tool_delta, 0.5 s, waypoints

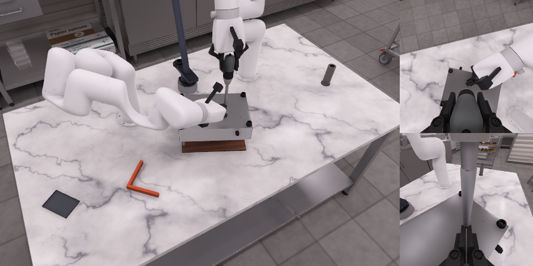R 81 819 848, 57 49 66, 76 -1 -65, 2. L 99 629 868, 8 94 -34, -97 -1 -26, 36. Camera 1049, 0 75 66, 100 0 0

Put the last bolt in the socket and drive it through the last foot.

R500500500500500500498 L499500501494499518464
